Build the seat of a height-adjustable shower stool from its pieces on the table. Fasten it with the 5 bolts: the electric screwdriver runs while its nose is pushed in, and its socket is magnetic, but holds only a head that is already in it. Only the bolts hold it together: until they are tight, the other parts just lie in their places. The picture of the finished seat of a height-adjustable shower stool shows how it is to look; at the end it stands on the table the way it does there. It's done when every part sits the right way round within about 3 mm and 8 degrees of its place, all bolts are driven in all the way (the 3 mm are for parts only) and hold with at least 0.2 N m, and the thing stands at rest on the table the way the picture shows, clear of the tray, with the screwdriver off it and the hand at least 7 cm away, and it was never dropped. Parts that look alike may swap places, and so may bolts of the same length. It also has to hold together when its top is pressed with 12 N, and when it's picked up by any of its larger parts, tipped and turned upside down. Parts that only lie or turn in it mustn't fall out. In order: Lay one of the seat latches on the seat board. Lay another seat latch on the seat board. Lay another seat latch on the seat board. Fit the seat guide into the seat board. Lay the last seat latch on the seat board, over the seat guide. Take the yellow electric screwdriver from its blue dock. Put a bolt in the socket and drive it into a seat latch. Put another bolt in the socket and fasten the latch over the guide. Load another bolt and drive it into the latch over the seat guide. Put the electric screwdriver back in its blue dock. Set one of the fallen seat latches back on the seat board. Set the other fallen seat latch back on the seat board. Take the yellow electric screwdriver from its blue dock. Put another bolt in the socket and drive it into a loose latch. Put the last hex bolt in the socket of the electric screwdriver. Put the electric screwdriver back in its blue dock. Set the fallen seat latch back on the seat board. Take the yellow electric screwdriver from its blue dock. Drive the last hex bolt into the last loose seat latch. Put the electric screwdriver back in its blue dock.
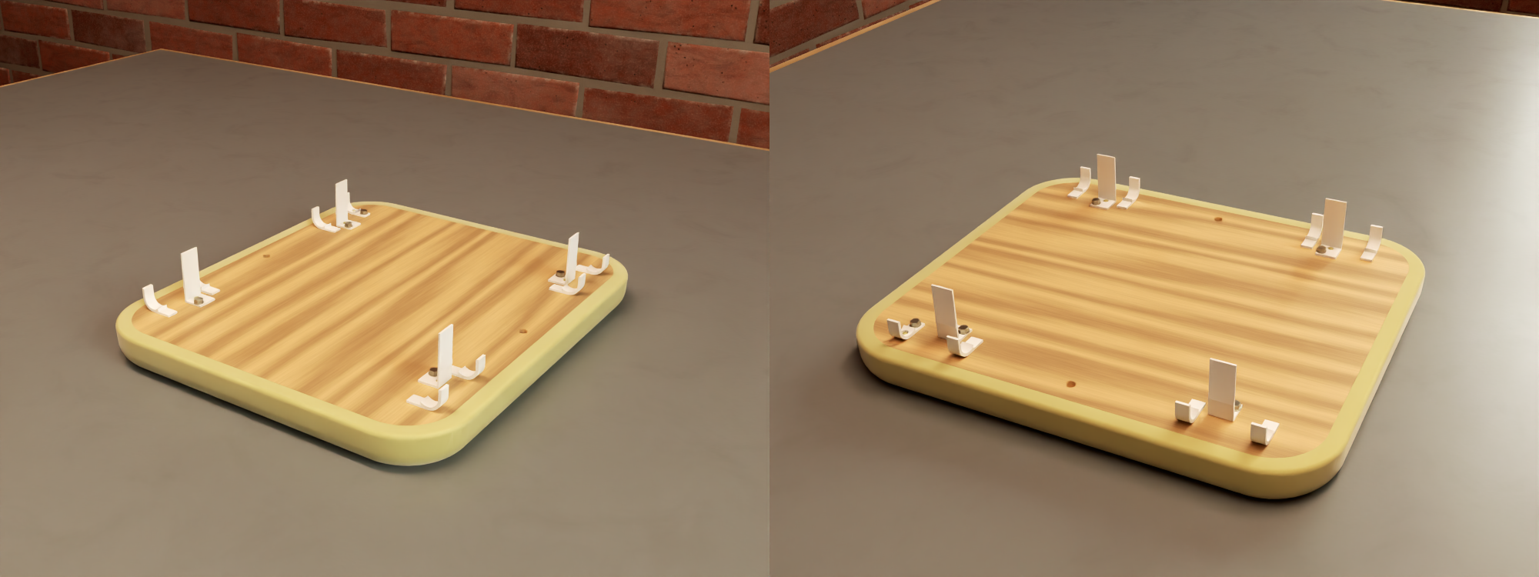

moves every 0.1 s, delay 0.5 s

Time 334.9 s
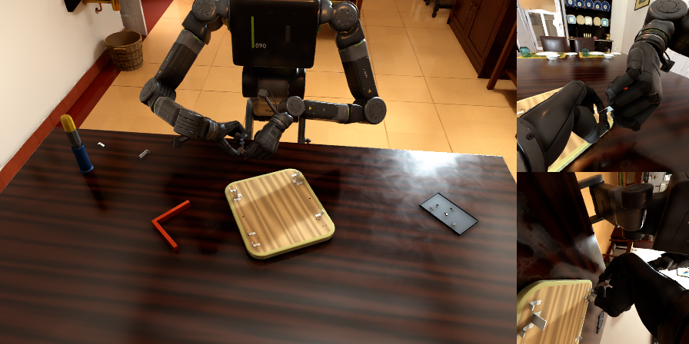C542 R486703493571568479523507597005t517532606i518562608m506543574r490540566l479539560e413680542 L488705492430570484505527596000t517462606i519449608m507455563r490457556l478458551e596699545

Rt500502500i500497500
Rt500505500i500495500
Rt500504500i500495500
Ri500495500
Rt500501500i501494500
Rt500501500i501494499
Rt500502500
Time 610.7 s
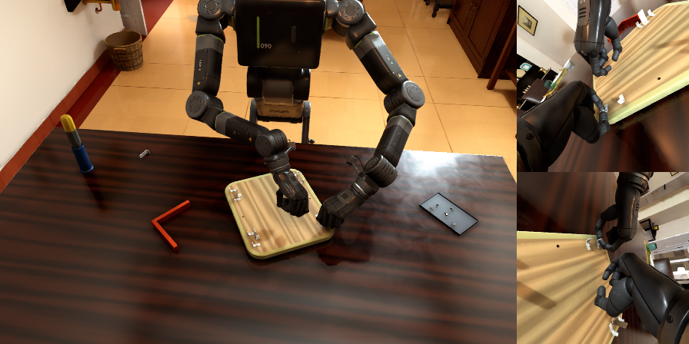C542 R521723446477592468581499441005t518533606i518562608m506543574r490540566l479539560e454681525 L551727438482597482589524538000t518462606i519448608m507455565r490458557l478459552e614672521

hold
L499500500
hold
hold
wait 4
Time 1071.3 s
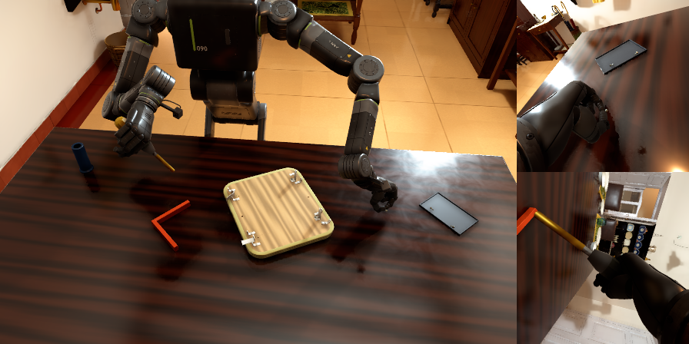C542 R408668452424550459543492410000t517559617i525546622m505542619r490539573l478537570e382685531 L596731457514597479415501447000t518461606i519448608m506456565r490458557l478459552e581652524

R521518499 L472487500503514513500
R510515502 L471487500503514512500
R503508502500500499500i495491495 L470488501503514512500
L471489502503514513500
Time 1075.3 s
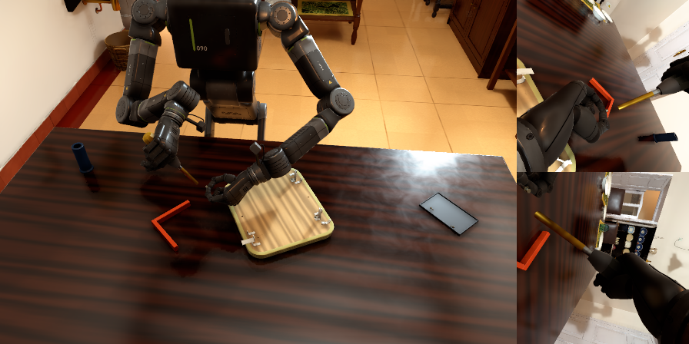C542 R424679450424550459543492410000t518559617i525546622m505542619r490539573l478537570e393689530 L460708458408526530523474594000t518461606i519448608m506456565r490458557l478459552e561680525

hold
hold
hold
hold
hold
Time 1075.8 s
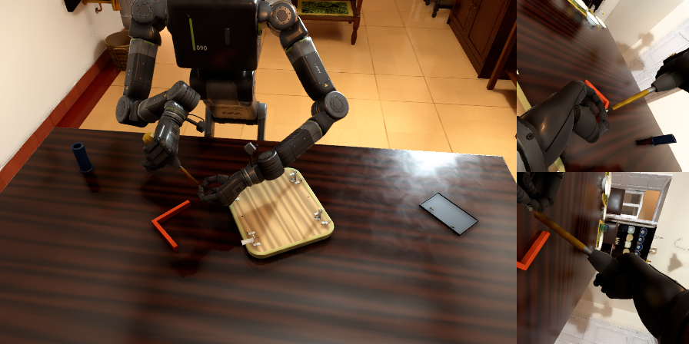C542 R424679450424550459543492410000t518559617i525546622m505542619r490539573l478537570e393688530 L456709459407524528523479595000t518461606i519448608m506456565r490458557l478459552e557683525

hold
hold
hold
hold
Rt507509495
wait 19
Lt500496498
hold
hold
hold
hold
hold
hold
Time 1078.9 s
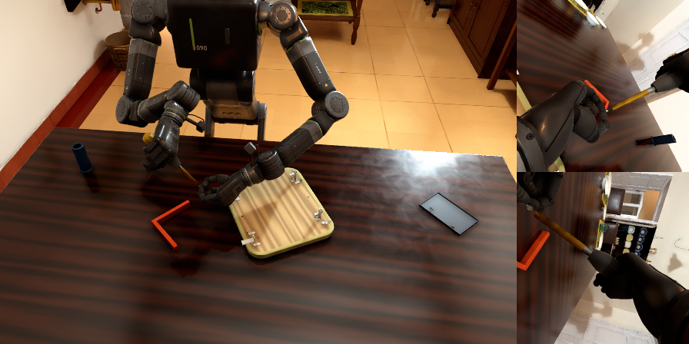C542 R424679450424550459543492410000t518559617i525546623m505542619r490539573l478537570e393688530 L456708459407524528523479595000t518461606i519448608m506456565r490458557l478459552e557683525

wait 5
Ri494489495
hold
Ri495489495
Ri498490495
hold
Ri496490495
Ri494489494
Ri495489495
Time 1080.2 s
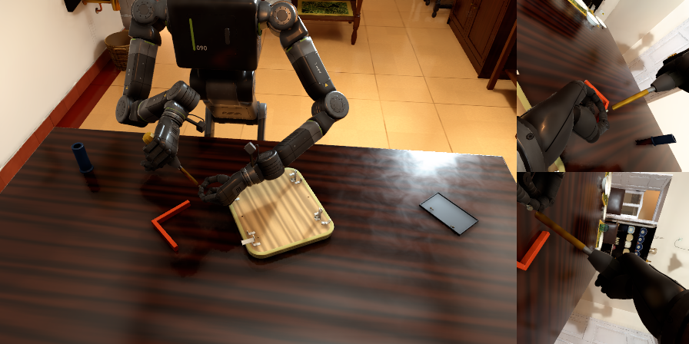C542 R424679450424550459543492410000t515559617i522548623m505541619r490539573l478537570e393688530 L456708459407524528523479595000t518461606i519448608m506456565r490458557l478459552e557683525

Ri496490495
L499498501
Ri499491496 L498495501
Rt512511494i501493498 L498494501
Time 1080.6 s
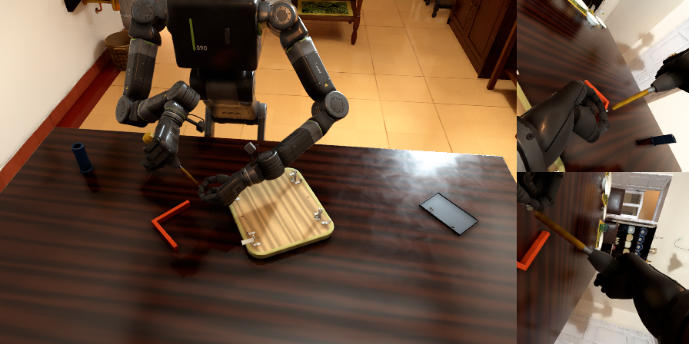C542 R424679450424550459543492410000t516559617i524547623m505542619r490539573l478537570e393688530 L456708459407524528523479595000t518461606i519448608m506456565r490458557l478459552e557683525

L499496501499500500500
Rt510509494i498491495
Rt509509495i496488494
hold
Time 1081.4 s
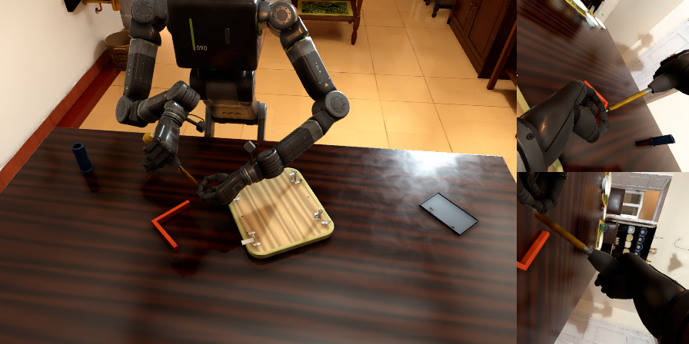C542 R424679450424550459543492410000t515559617i522548623m505541619r490539573l478537570e393688530 L456707458407524528523479595000t518461606i519448608m506456565r490458557l478459552e558683525

Rt509509495 L497495502
L497496501
L498497501
L499497502
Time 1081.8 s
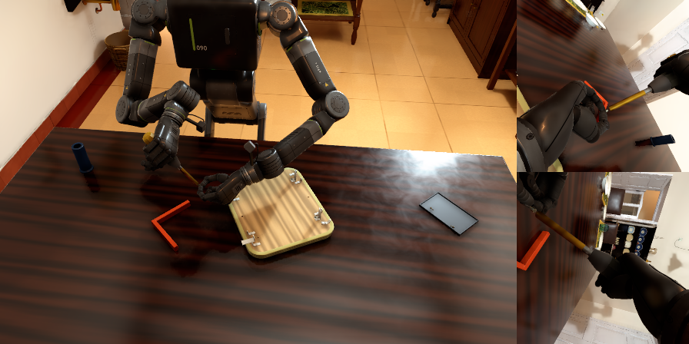C542 R424679450424550459543492410000t515559617i522548623m505541618r490539573l478537570e393688530 L456707458407524528523479595000t518461606i519448608m506456565r490458557l478459552e558683525

L499497502
hold
hold
hold
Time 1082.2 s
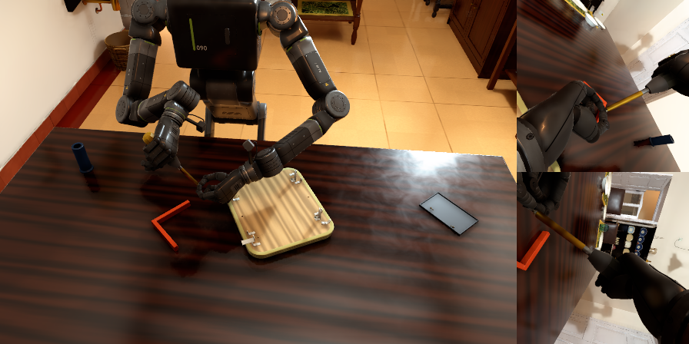C542 R424679450424550459543492410000t515559617i522548623m505541618r490539573l478537570e393688530 L455706459407524528523479595000t518461606i519448608m506456565r490458557l478459552e558682524

hold
hold
L499497501t502493496i502507496m500500501r500500501l501500501
L498496501t503485491i503513491
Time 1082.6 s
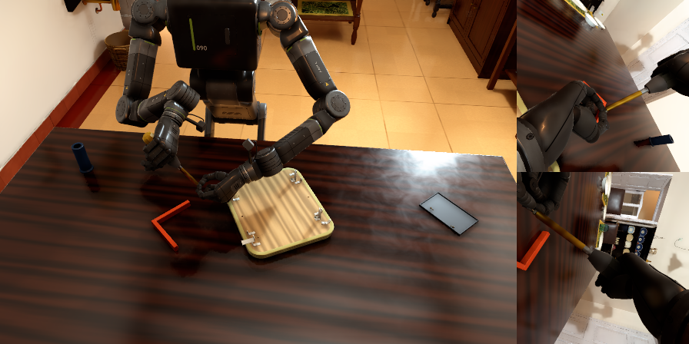C542 R424679450424550459543492410000t515559617i522548623m505541618r490539573l478537570e393688530 L455706459407524528523479595000t517461606i519448608m506456565r490458557l478459552e558682524

R500499502 L498494501t504478485i504520485
L496493502500500500500t504478484i503520484m500500498r500499499l500499499
L496493501t505478484r500499498
L496493501m500499498
L496493501l500500499
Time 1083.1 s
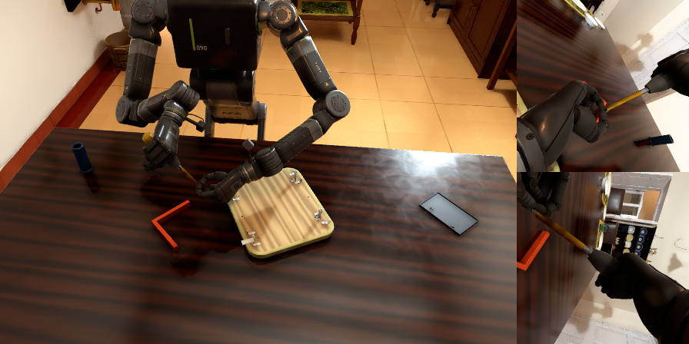C542 R423679450424551459543492410000t515559617i522548623m505541618r490539573l478537570e393688530 L455706459407524528523479595000t518460606i521448608m506456565r490458558l478459552e558682524

hold
L496494500
hold
L497495500
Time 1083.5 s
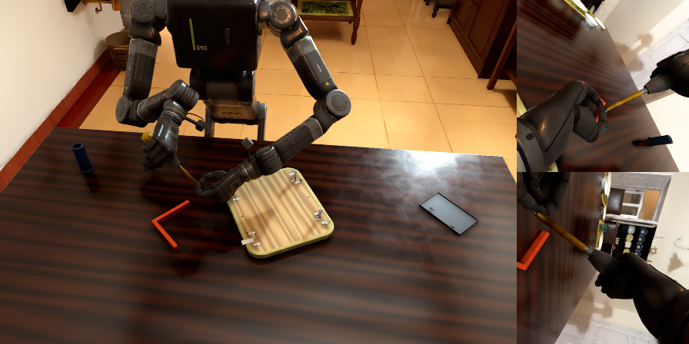C542 R423678450424551459543491410000t515559617i522548623m505541618r490539573l478537570e393688530 L454704459407524528523479595000t516460606i519448608m506456564r490457557l478458552e559681524

L497495500
Rt509509495
hold
L497495501
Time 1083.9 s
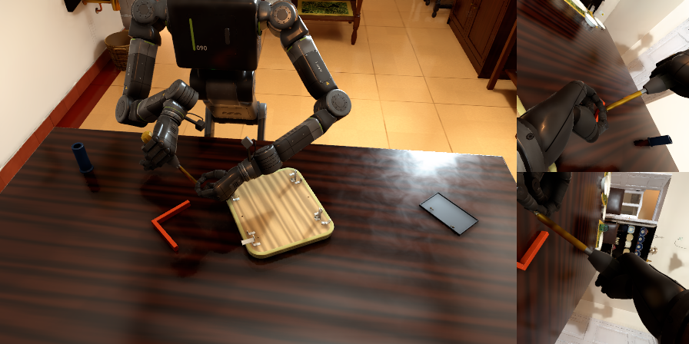C542 R423678450425551459543491410000t515559617i522548623m505541618r490539573l478537570e393688530 L454704459407524528523479595000t516460606i519448608m506455563r490457556l478458551e559680523

Lt504479485
hold
L496497501t504481487i504517487
Lt503484489i503515489
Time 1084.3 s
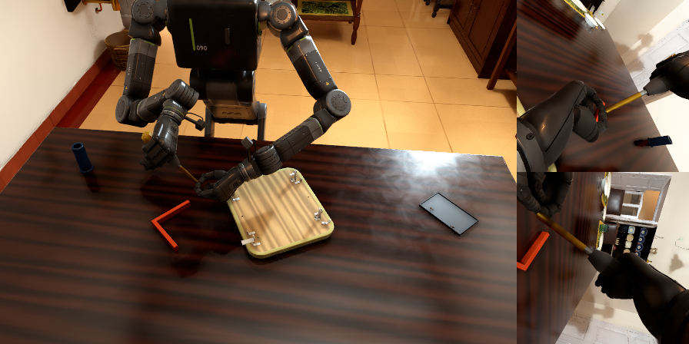C542 R423678450425552459543491410000t515559617i522548623m505541618r490539573l478537570e393688530 L454704459407524528523479595000t516459606i519448608m506455563r490457556l478458551e558680523

Lt505479484i505520484m500501501l501500501
L497495502t504482486i504518486
L497496503t504484489i504516488
L497498503t503487491i503514490
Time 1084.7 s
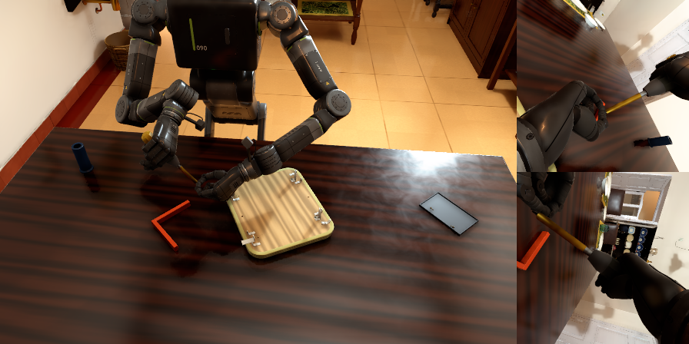C542 R423678450425551459544492410000t515559617i522548623m505541618r490539573l478537570e393688530 L454703458407524528523479595000t517457606i519450607m506455563r490457556l478458551e559680523

L498500503t502490493i502511493m500499499
L498501503t502493495i502508495
L498501503t501496497i501505497m500499500
L498502502t501497498m500501502r500501501l500501501
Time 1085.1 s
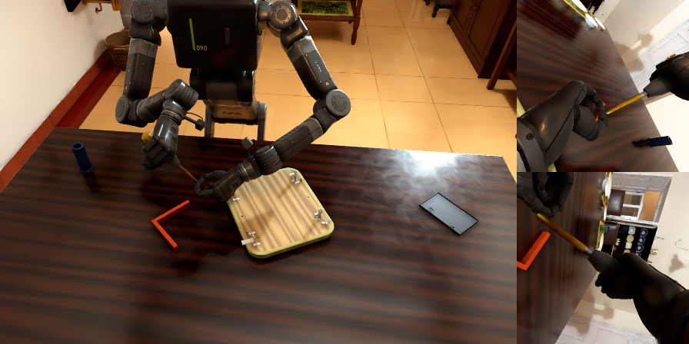C542 R423678450425552459544492410000t515559617i522548623m505541618r490539573l478537570e393688530 L454703458407524528523479595000t517457606i519450608m506456564r490457557l478458552e558680523

L499502502
L500504502
L502506503i500504498
L504509503t501497499i500502499m500500501r500500501
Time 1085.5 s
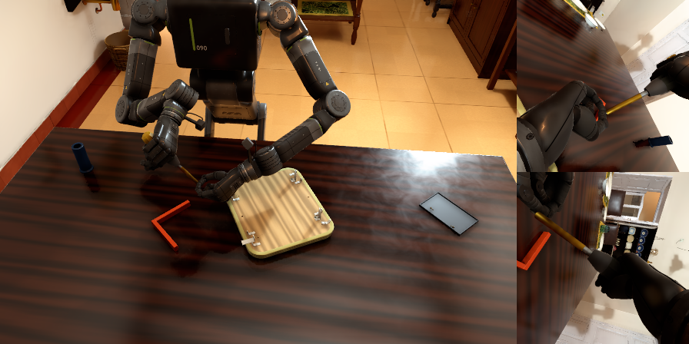C542 R423679450425551459544492411000t515559617i522548623m505541618r490539573l478537570e393688530 L454704459407524528523479595000t517457606i519450607m506455563r490457557l478458552e558681524

Rt508508496 L504510503l501500501
L502506502m500500502r500500502
Lt501498499i500502499m500500502l501500502
Lm500500502r500501502l500501502
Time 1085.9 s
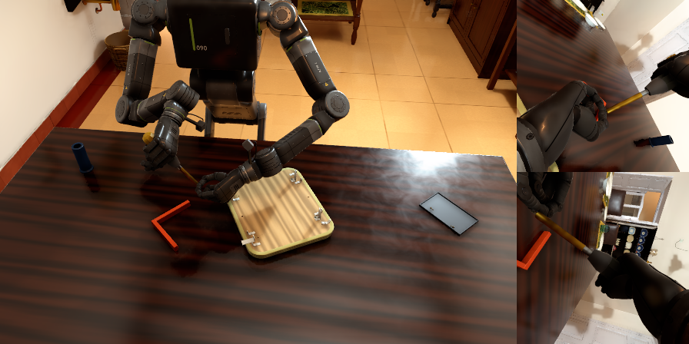C542 R423679450424550459544492410000t515559617i522548623m505541618r490539573l478537570e393688531 L455706459407524528523479595000t517458606i520450607m506456565r490458558l478459553e558682524

Lm500500502
hold
hold
hold
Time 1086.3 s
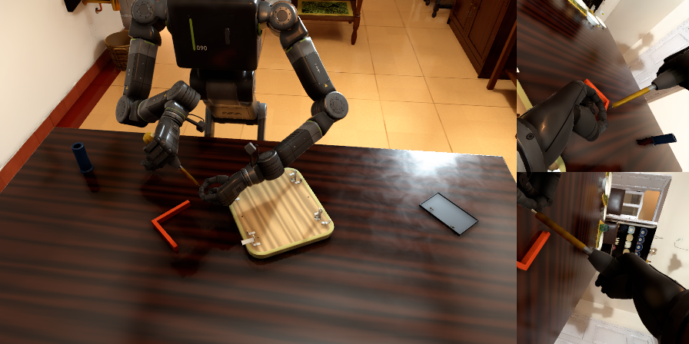C542 R424679450424550459543492410000t515559617i522548623m505541618r490539573l478537570e393688531 L456709459407524528523479595000t517458607i520449608m506456567r490458559l479459554e557684526

hold
hold
hold
hold
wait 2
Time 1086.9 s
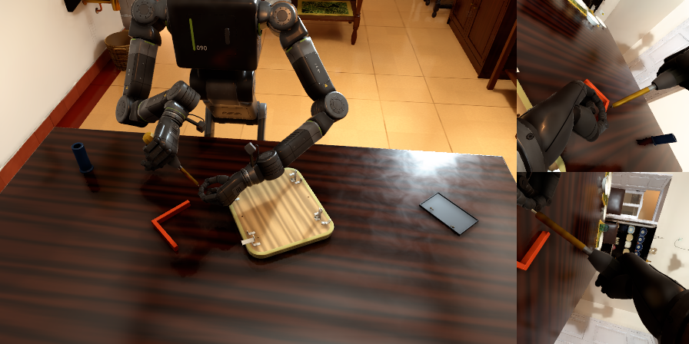C542 R424679450424550459543492410000t515559617i522548623m505541618r490539573l478537570e393688531 L456709459407524528523479595000t517459607i519449608m507456569r490459561l478460555e557684526

hold
hold
hold
hold
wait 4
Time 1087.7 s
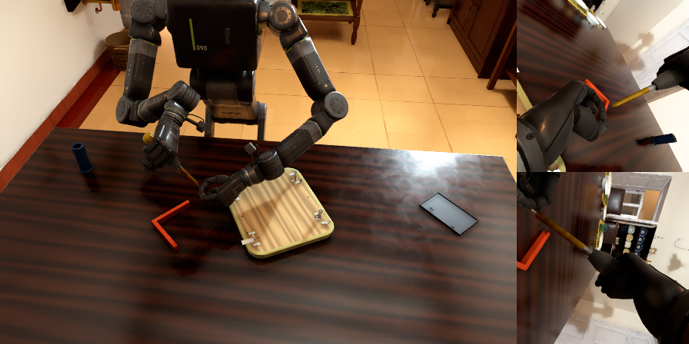C542 R424679450424550459543492410000t515559617i522548623m505541618r490539573l478537570e393688531 L456709459407524528523479595000t517459607i519449608m507456569r490459561l478460555e557684526

hold
hold
hold
hold
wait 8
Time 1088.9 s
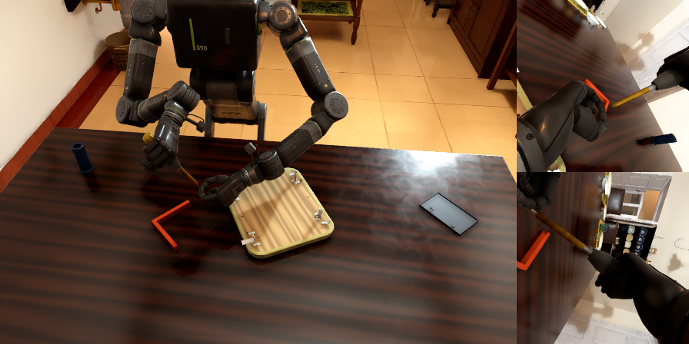C542 R424679450424550459543492410000t515559617i522548623m505541618r490539573l478537570e393688531 L456709459407524528523479595000t517459607i519449608m507456569r490459561l478460555e557684526

hold
hold
hold
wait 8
Rt507508496
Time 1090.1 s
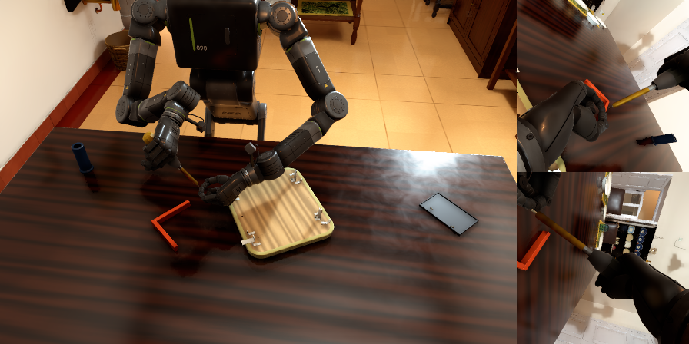C542 R424679450424550459543492410000t515559617i522548623m505541618r490539573l478537570e393688531 L456709459407524528523479595000t517459607i519449608m507456569r490459561l478460555e557684526

hold
hold
hold
hold
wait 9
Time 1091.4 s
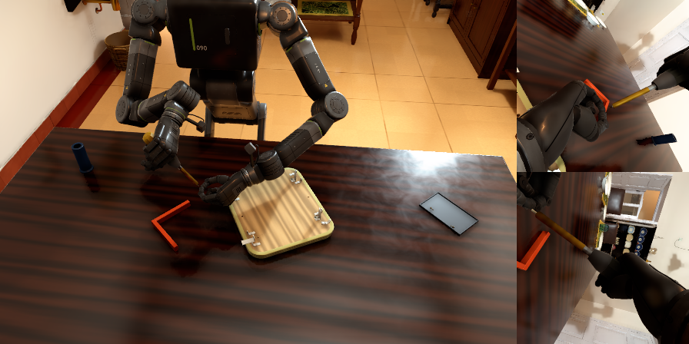C542 R424679450424550459543492410000t515559617i522548623m505541618r490539573l478537570e393688531 L456709459407524528523479595000t517459607i519449608m507456569r490459561l478460555e557684526

hold
hold
hold
hold
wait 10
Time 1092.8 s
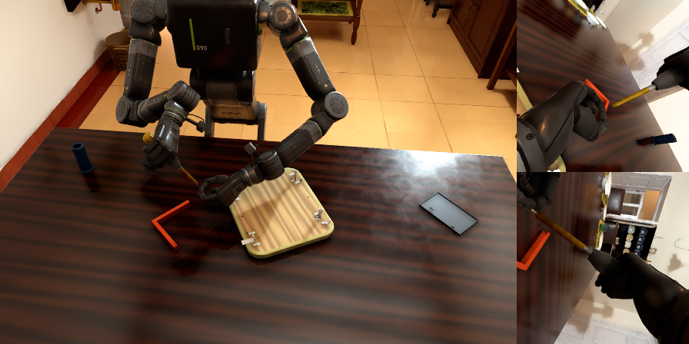C542 R424679450424550459543492410000t515559617i522548623m505541618r490539573l478537570e393688531 L456709459407524528523479595000t517459607i519449608m507456569r490459561l478460555e557684526

hold
hold
hold
hold
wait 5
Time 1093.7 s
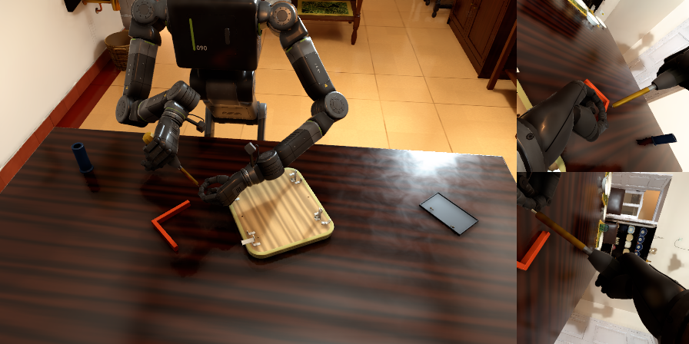C542 R424679450424550459543492410000t515559617i522548623m505541618r490539573l478537570e393688531 L456709459407524528523479595000t517459607i519449608m507456569r490459561l478460555e557684526

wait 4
B500503500
B500511500
L501499501 B500524500
Rt506507496 B500536500
B500546501
B500553501
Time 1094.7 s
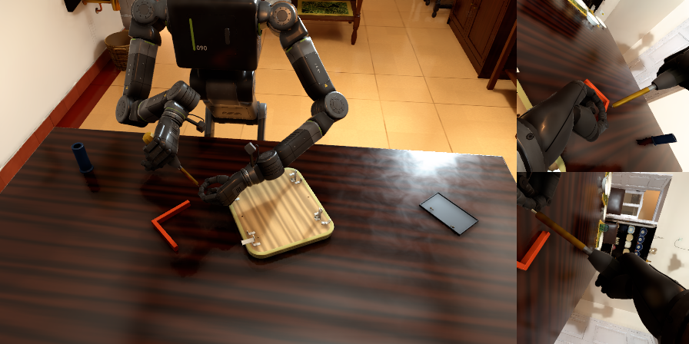C542 R424679450424550459543492410000t515559617i522548623m505541618r490539573l478537570e393688531 L456709459407524528523479595000t517459607i519449608m507456569r490459561l478460555e557684526

B500557501
B500558501
B500555501
B500550500
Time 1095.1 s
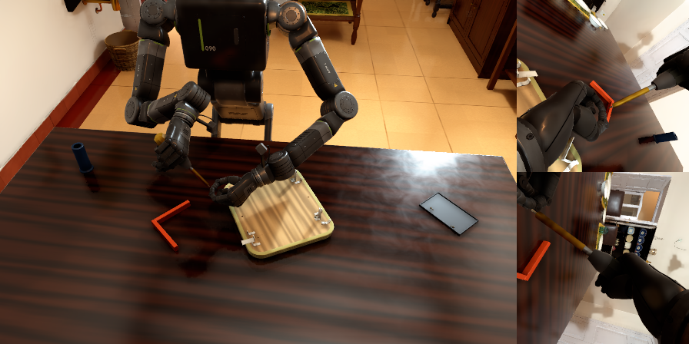C542 R434679449424551459543492410000t515559617i522548623m505541618r490539573l478537570e403688530 L467709458407524528523479595000t517459607i519449608m507456569r490459561l478460555e566684525

B500543500
B500534500
B500521500
hold
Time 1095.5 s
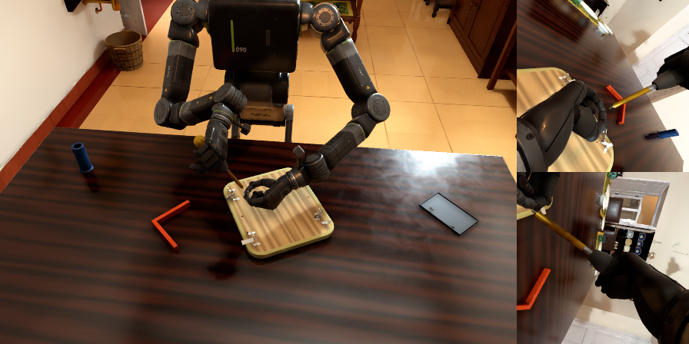C542 R457679446424550459543492410000t515559617i522548623m505541618r490539573l478537570e426688527 L489709456407524528523479595000t517459607i519449608m507456569r490459561l478460555e590684523

hold
hold
hold
hold
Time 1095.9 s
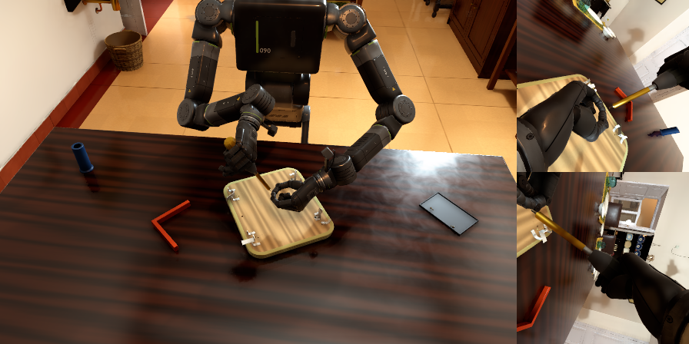C542 R478679444424550459543492410000t515559617i522548623m505541618r490539573l478537570e445688525 L510709454407524528523479595000t517459607i519449608m507456569r490459561l478460555e609684521

hold
hold
hold
hold
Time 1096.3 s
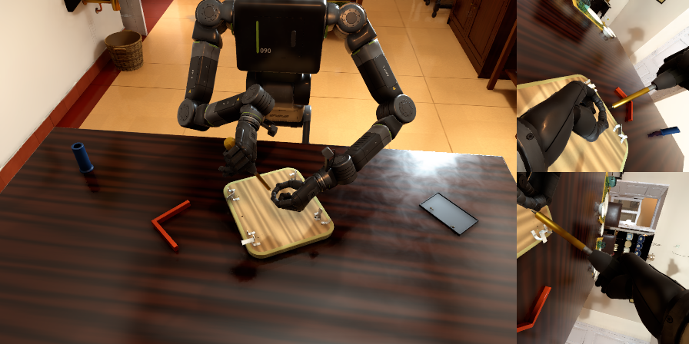C542 R476679444424551459543492410000t515559617i522548623m505541618r490539573l478537570e447688525 L509709454407524528523479595000t517459607i519449608m507456569r490459561l478460555e611684520

hold
hold
hold
hold
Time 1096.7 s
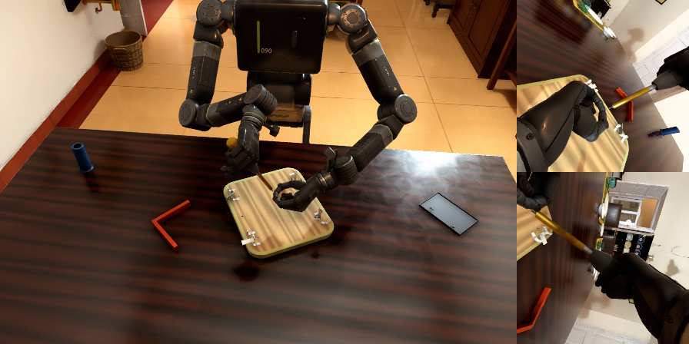C542 R478679444424550459543492410000t515559617i522548623m505541618r490539573l478537570e447688525 L510709454407524528523479595000t517459607i519449608m507456569r490459561l478460555e611684521

hold
hold
hold
hold
hold
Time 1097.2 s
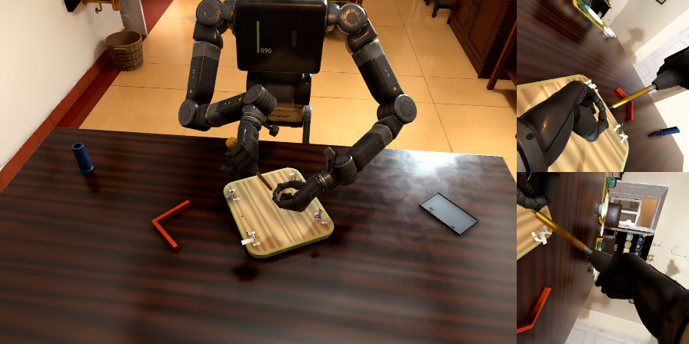C542 R478679444424550459543492410000t515559617i522548623m505541618r490539573l478537570e447688525 L510709454407524528523479595000t517459607i519449608m507456569r490459561l478460555e611684521

hold
hold
hold
hold
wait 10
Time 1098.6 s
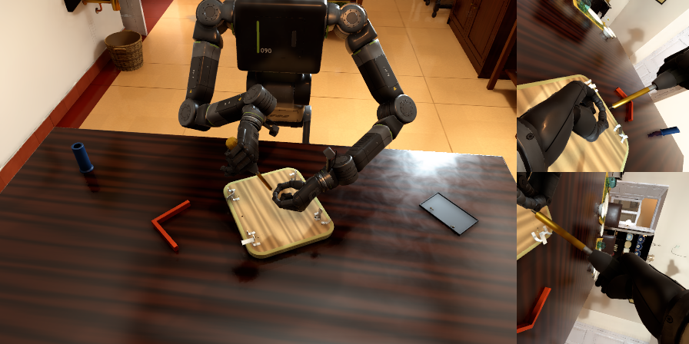C542 R478679444424550459543492410000t515559617i522548623m505541618r490539573l478537570e447688525 L510709454407524528523479595000t517459607i519449608m507456569r490459561l478460555e611684521

L505497500498501498500
L514495499495503494500
R505498500499498500500t505507497 L525493497492504490500
R515497498498494502500 L533492496490505488500
R525497495497489504500 L536493495489505486500
R531497494496486505500 L535495496490505485500
R534498493495485505500 L535497497490504484500
R534498493495484505500 L535499497490503484500
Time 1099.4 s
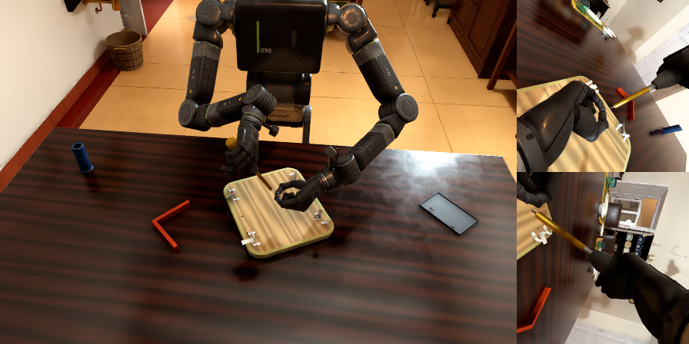C542 R478679444424550459543492410000t515559617i522548623m505541618r490539573l478537570e447688525 L513709453408528529524481595000t517459607i519449608m507456569r490459561l478460555e613682520

R534497493495484506500 L534502497491502483500e518478502
R534497493495484506500 L533503497492501483500
R534498493495484505500 L532503496493500483500
R533498492495483505500 L532503497493500482500
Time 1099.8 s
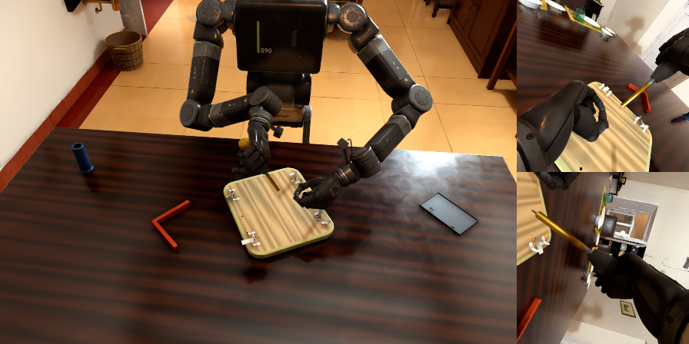C542 R487678441428544447556491417000t515559617i522548623m505540618r490539573l478537570e449688524 L528707451418550529528490596000t517459607i519449608m507456569r490459561l478460555e622674520

R533497493495483506500 L532503497493499482500
R533497493495484506500e501490490 L532504497493498482500
R533496493495484505500 L532506497494497482500
R534496492496483505500 L532508497495496482500
